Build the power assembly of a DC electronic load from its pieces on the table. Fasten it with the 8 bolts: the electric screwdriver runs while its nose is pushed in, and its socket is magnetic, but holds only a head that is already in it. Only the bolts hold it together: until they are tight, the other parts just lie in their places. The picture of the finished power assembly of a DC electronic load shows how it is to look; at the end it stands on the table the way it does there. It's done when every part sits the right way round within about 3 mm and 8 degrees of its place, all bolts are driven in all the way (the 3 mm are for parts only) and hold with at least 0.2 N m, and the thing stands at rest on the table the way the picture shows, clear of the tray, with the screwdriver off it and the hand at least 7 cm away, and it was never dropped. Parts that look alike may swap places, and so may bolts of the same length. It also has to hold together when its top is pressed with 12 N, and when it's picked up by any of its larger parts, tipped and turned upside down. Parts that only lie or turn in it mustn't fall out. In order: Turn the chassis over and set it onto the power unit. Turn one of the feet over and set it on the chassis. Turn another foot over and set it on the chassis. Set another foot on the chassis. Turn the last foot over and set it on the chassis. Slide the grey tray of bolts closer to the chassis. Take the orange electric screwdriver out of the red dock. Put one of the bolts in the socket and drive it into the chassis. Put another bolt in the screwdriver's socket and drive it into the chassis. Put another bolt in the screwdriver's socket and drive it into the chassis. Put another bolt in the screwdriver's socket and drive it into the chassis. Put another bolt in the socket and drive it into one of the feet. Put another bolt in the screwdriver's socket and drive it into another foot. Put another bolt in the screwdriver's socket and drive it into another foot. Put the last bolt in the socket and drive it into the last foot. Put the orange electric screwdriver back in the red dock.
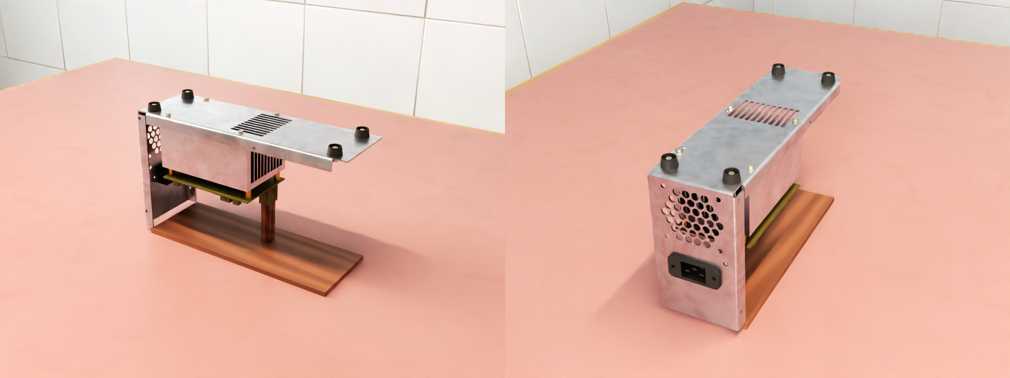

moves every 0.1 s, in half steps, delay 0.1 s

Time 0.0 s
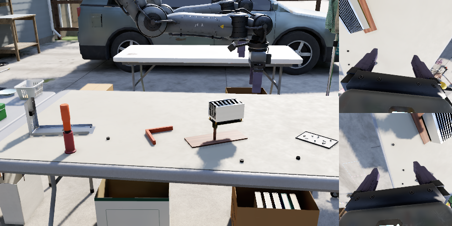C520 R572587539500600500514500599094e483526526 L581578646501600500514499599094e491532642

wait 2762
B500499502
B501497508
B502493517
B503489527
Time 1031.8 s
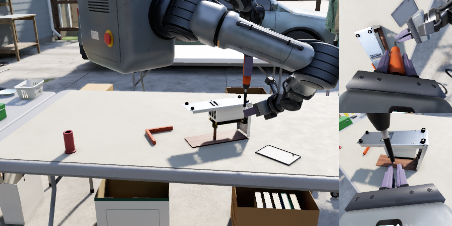C520 R572619559449550570581500559012e586547446 L570580562498600500485500401035e508478592

R523512458486504490500 L496494501
R519518457477508484500 L485492502
R515522456470510480500 L467490506
R513524458463512476500 L446490511
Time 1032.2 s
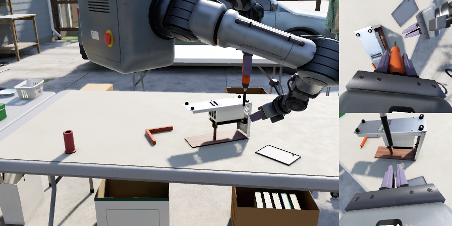C520 R577621550455560566583500556012e585543441 L569579562498600500485500401035e507477593

R511526457457512474500e507474504 L426490516
R510526453455512476500 L413492517
R508524453455514476500 L409492518498500499500
R507522450455514476500 L406494519
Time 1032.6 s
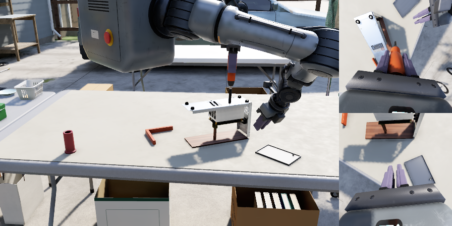C520 R579627540474585547588500548012e586537441 L553577565498600500485500401035e499471603

R508520453454514478500 L408494522
R510518455456512480500 L410492520
R508514461461510484500 L412490521
R506510469468508488500 L421494519
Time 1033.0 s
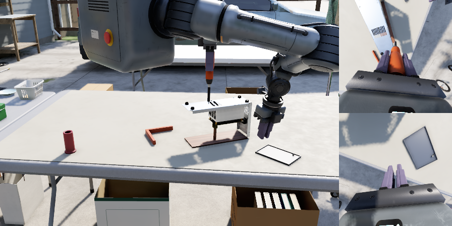C520 R581631530493598517592500539012e589537449 L533576569499600499485499401035e488467616

R504508478477506492500e512496542 L434504514500500500500
R501504488488504497500 L454510509
R499502496494502498500 L474514506
R501500498498500499500 L489514503
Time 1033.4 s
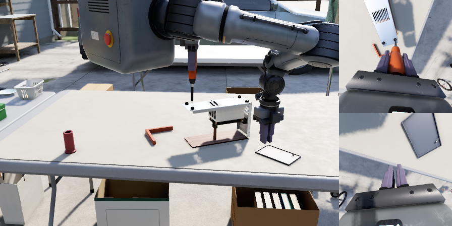C520 R582633524500600500594500534012e592536458 L517577572499600499485499401035e479467623

L495512503
L500506500
hold
hold
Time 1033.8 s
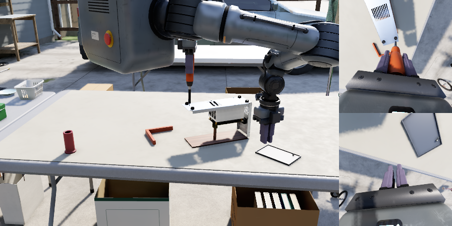C520 R582633524500600500594500534012e592536458 L516580573499600499485499401035e480468623

hold
hold
hold
hold
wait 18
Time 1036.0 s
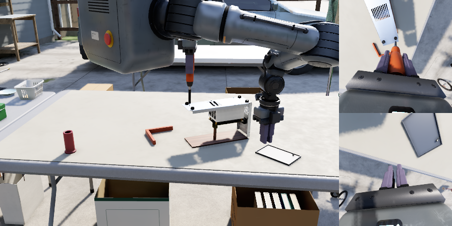C520 R582633524500600500594500534012e592536458 L516580573499600499485499401035e480468623

hold
hold
hold
hold
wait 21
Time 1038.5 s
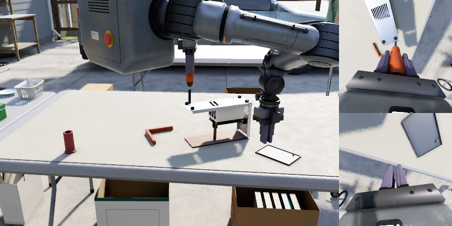C520 R582633524500600500594500534012e592536458 L516580573499600499485499401035e480468623

hold
hold
hold
hold
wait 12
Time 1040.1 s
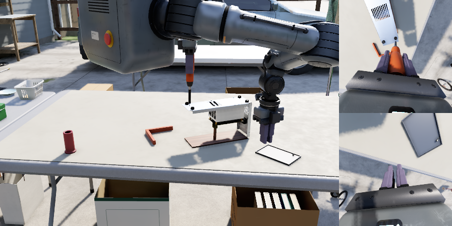C520 R582633524500600500594500534012e592536458 L516580573499600499485499401035e480468623

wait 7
L502498501e504494493
L510498501
L517500498
L515506498
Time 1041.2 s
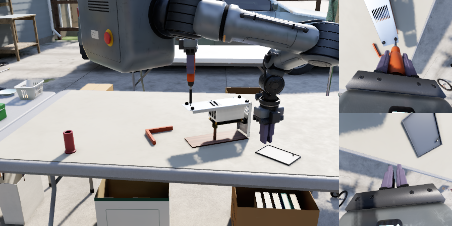C520 R582633524500600500594500534012e592536458 L518580573499600499485499401035e481468622

R500500500 L509508498
L502506501
L500502500
L500502500
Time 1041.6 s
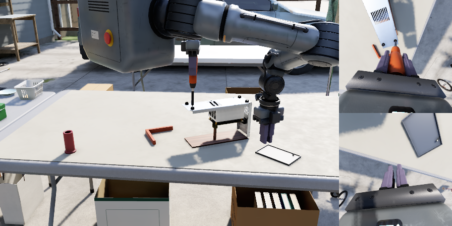C520 R582633524500600500594500534012e592536458 L519581573499600499485499401035e483469622

L500502500
L500502500
hold
hold
L500502500
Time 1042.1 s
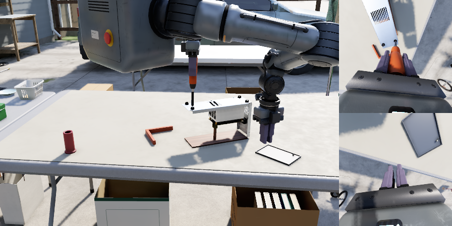C520 R582633524500600500594500534012e592536458 L519582573499600499485499401035e483469622

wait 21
L500500500
L500496500
hold
L499496502
hold
L500500500
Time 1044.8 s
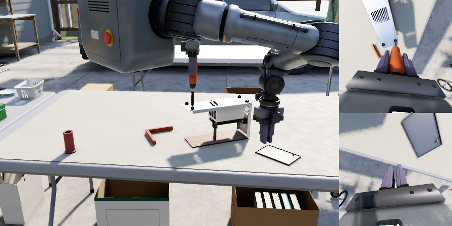C520 R582633524500600500594500534012e592536458 L519582573499600499485499401035e483469622

L502502501
L502502501
L500502500
hold
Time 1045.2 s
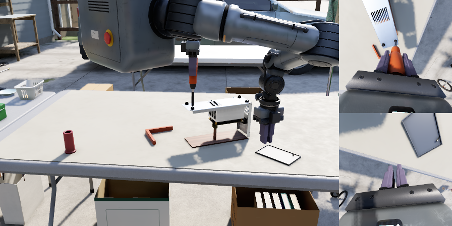C520 R582633524500600500594500534012e592536458 L520582573499600499485499401035e483470622

hold
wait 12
L500500500
L499502498
L499504498
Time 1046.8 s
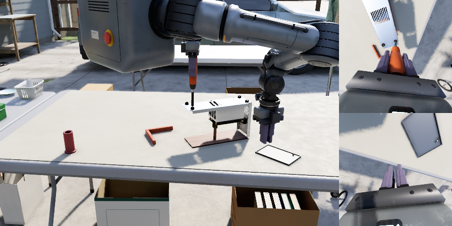C520 R582633524500600500594500534012e592536458 L519582573499600499485499401035e483470622

L501504498
L500504500
L499502498
L501502498
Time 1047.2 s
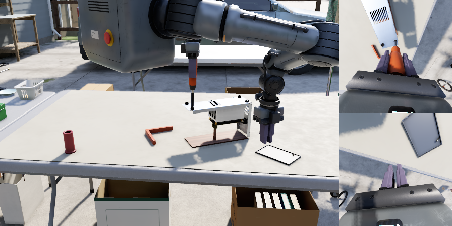C520 R582633524500600500594500534012e592536458 L519583572499600499485499401035e484470622

L502502499
L504502501
L503502503
L501502504
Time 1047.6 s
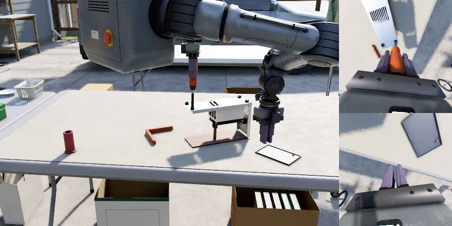C520 R582633524500600500594500534012e592536458 L520583572498600499485499401035e485471622

L497502503
hold
L496502499
hold
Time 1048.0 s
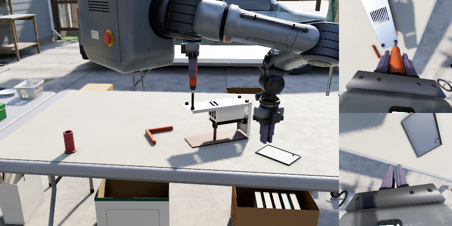C520 R582633524500600500594500534012e592536458 L519584573499600499485499401035e484471623

L501500498
hold
hold
L500500500500500500500
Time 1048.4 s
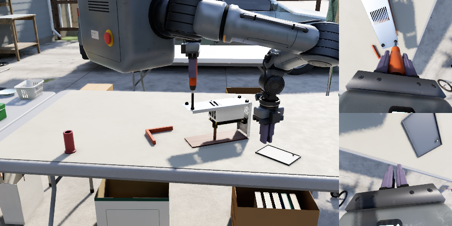C520 R582633524500600500594500534012e592536458 L519584572499600500485499401035e484471622

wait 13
L500502500
L500504500
L500508500
L500510500
L500508500
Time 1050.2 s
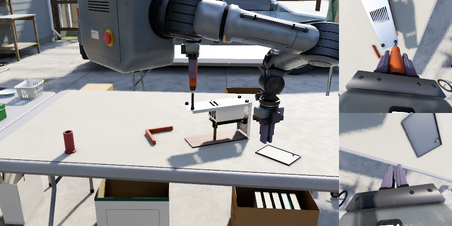C520 R582633524500600500594500534012e592536458 L519584572499600499485499401035e485471622

L500508500
L500508500
hold
hold
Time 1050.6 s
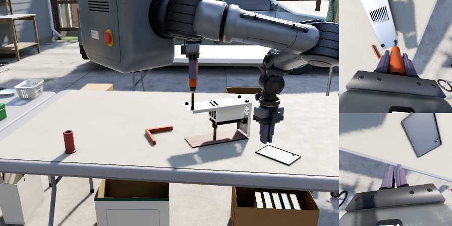C520 R582633524500600500594500534012e592536458 L520585572499600499485499401035e485471622

hold
hold
hold
hold
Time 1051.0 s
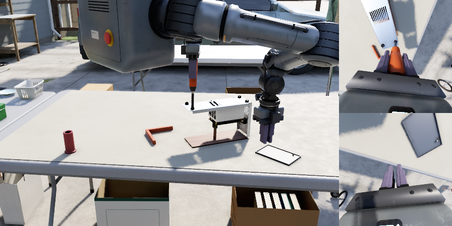C520 R582633524500600500594500534012e592536458 L520585572499600499485499401035e485471622

L500508500
hold
hold
hold
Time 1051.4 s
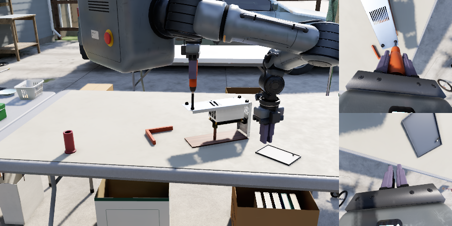C520 R582633524500600500594500534012e592536458 L520585572498600499485499401035e485472622

hold
hold
hold
L498508499
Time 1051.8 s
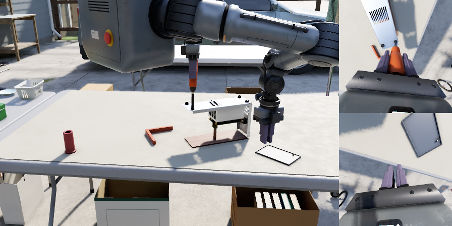C520 R582633524500600500594500534012e592536458 L520585572499600499485499401035e485472622

hold
hold
hold
hold
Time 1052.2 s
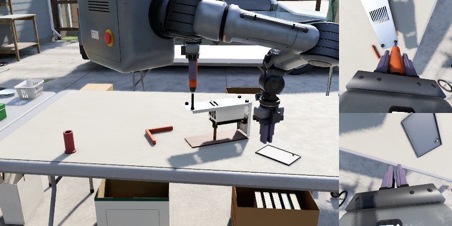C520 R582633524500600500594500534012e592536458 L519585572499600499485499401035e485472622

hold
hold
L500508500
hold
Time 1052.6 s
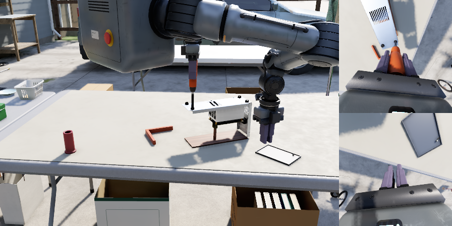C520 R582633524500600500594500534012e592536458 L519585572499600499485499401035e485472622

hold
hold
L498506499
hold
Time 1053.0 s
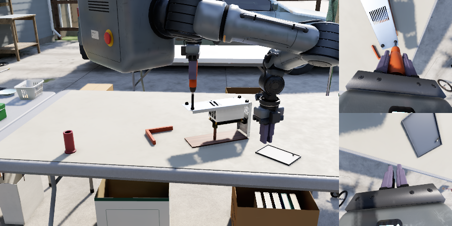C520 R582633524500600500594500534012e592536458 L519585572499600499485499401035e486472622

L498508499
hold
hold
hold
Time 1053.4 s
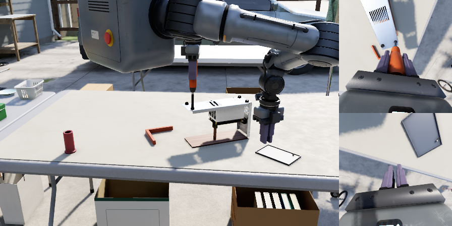C520 R582633524500600500594500534012e592536458 L519585572499600499485499401035e486472622

hold
hold
hold
hold
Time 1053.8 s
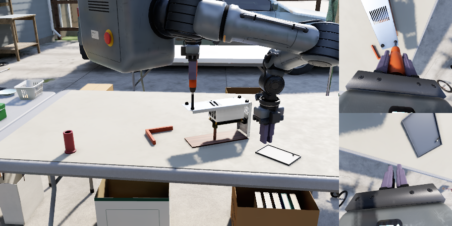C520 R582633524500600500594500534012e592536458 L519586572499600499486499401035e486472622

hold
hold
hold
hold
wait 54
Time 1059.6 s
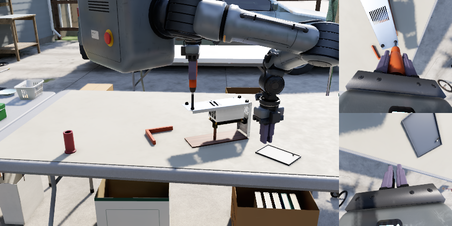C520 R582633524500600500594500534012e592536458 L519586572499600499485499401035e486472622

hold
hold
hold
hold
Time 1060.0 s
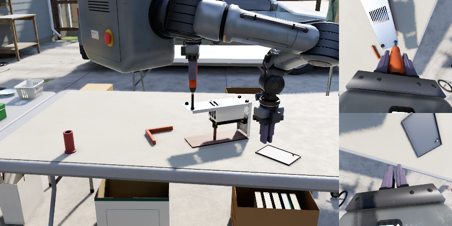C520 R582633524500600500594500534012e592536458 L519586572499600499485499401035e486472622

hold
hold
hold
hold
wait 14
